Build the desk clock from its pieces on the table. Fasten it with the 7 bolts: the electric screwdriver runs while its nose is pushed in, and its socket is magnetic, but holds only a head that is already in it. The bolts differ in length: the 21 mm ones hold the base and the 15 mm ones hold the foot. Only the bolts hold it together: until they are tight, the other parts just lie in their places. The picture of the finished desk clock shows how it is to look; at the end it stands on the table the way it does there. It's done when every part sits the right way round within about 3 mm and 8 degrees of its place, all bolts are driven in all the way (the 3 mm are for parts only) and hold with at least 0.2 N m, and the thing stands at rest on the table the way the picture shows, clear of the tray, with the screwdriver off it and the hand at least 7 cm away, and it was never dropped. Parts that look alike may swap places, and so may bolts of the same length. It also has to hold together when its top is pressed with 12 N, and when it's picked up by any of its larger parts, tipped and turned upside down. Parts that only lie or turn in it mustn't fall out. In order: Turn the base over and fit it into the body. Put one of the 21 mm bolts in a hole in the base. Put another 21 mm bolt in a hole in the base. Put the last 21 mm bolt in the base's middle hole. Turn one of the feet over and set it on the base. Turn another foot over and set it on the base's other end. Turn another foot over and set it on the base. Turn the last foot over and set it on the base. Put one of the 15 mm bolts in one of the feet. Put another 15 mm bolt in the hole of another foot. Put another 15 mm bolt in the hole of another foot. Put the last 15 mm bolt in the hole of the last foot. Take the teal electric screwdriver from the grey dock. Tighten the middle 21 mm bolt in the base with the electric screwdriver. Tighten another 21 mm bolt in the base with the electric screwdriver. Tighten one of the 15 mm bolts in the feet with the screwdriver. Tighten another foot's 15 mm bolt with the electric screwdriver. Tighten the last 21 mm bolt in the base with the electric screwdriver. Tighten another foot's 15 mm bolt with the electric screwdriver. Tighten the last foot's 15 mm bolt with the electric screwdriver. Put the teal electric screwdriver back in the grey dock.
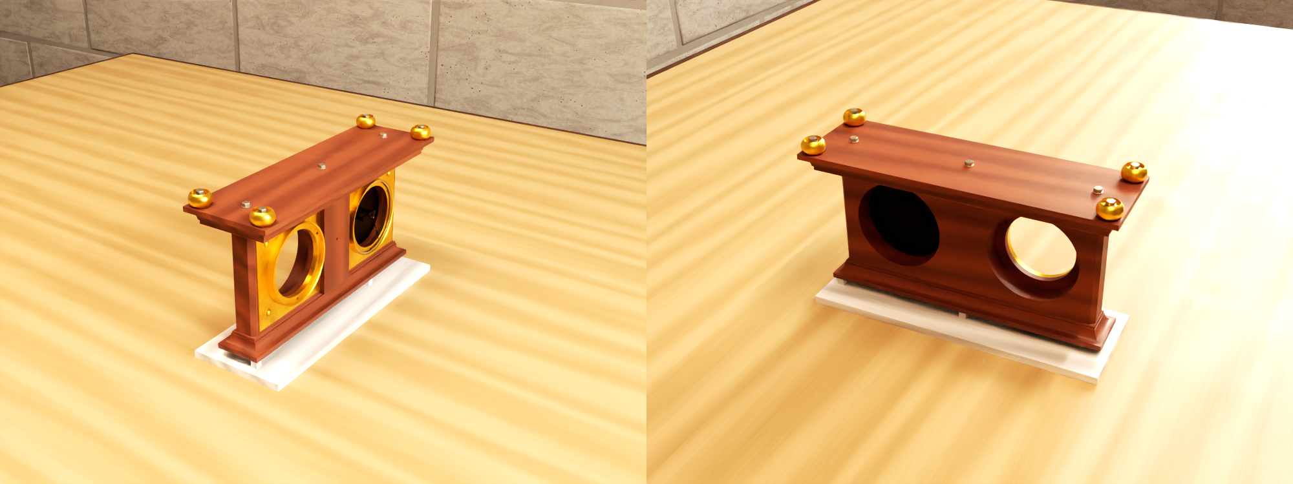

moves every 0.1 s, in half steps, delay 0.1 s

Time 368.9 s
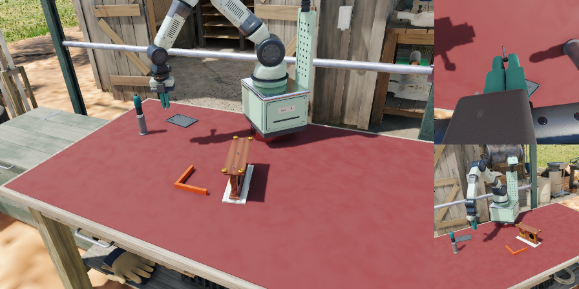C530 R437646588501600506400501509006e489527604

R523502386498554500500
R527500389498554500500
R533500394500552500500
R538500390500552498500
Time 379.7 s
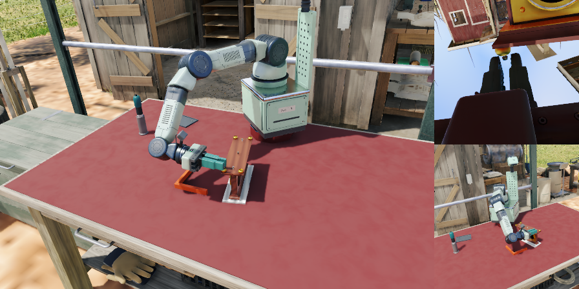C530 R498652480592508462539500592012e476591553

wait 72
R500496500
R498488500
R494482501
R485478508503500503500
R471478515503502505500
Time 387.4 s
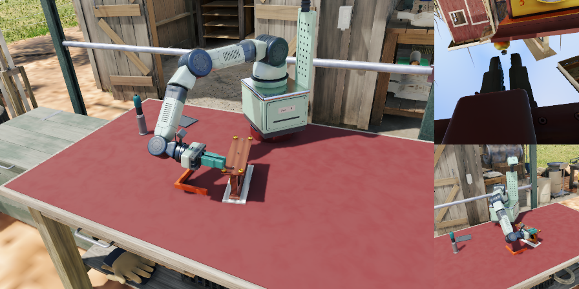C530 R498650480592508461539500592012e476590554

R449480528506504509505
R430490543507506513500
R418494552508508517503
R412500562510508518500
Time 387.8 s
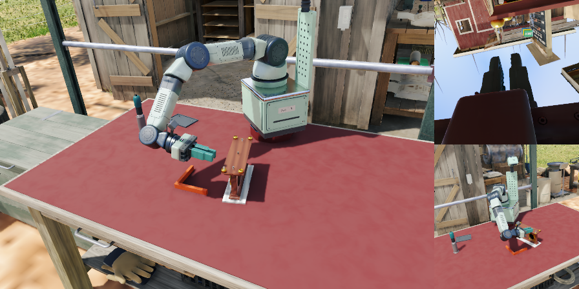C530 R488646486590516460541499591014e473584558

R411502568512508518500
R409502575513508520500
R413500576513508520500
R420500578512508518500
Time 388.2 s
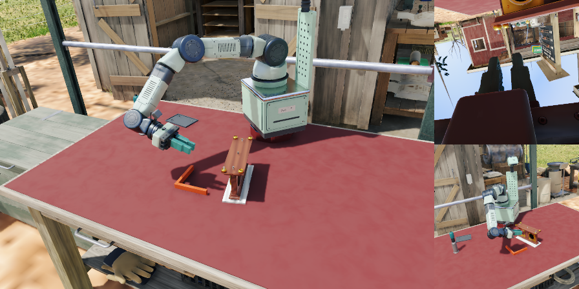C530 R469646500584531456547498588015e470578567

R425500583512508518504
R430500586512508518500
R432500588514508517505
R436500593514508517500
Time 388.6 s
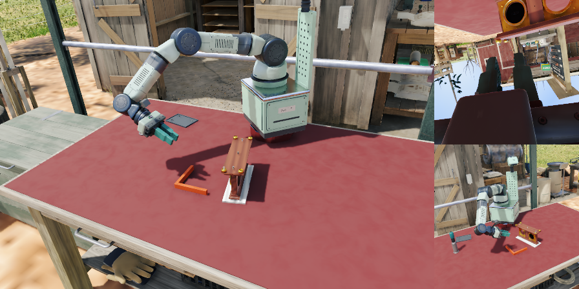C530 R453646517576546454553497585019e467573576

R440500594514506517500e497474531
R445500599514506517500
R451500598514506517500
R455502599514508515500
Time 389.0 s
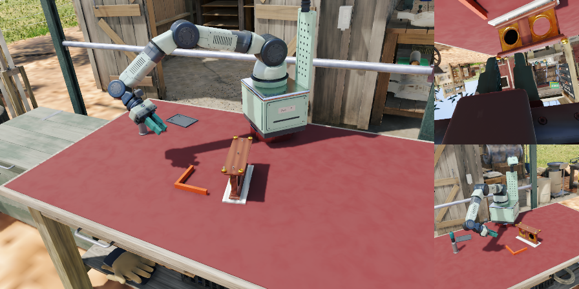C530 R440646538567560456558495581020e466568584

R458502602516508515504
R461502606516506517500
R467500606516506517500
R473500605516506515500
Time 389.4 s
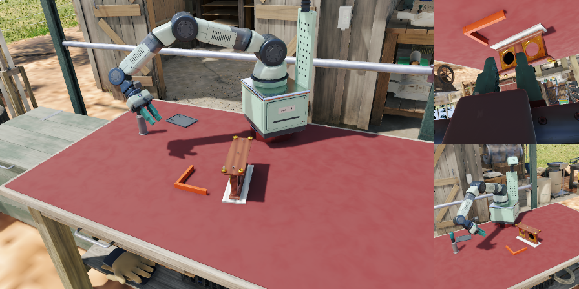C530 R431646559557571460563493577024e466562592

R478500610518508514500
R482500607516506515500
R488500608516506515503
R493500609518506514500
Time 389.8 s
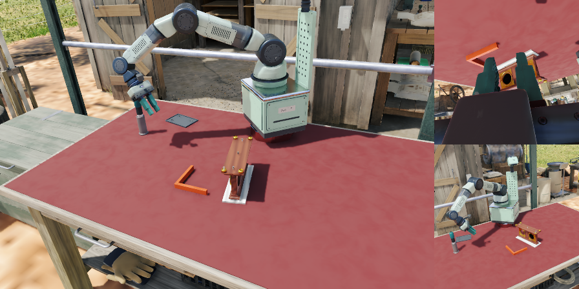C530 R426646582547581466568492573024e468556600

R499500609518508514500
R502500606518506514500
R509500607518506514503
R512500606517506512500
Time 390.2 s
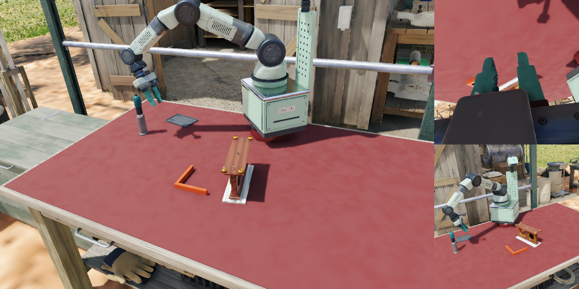C530 R425646605537589474572490569027e471550606

R516502603517506512500
R519506600519506512500
R524518593517506512500
R526536584517504510500
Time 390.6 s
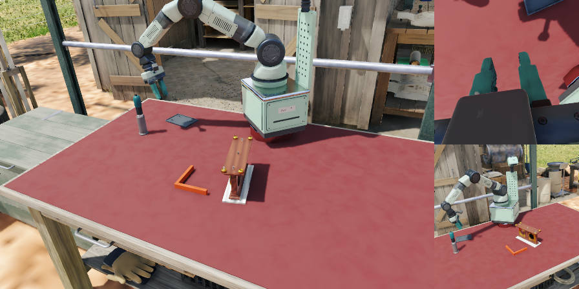C530 R429647627527595485576489564030e475544612

R526556574514504509506
R523574562512504507500
R522584560512504506500
R523590556512504506497
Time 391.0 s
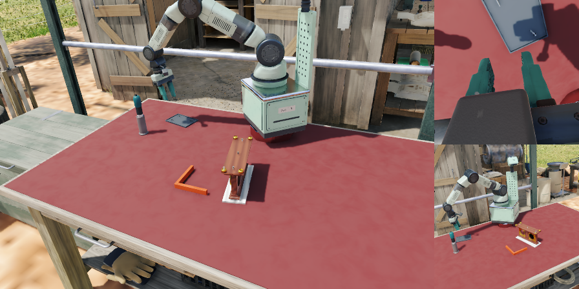C530 R434658643520598494579488560036e474546616

R522590552512504507500
R520582543510502506500
R516568533507502504500
R509550522505500503500
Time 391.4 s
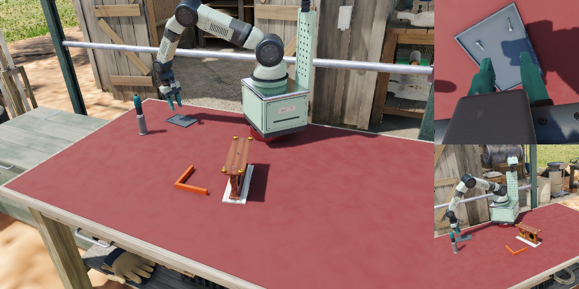C530 R439677654516599501581486557033e470555622

R507536513
R503520505502500501500
R500508500
hold
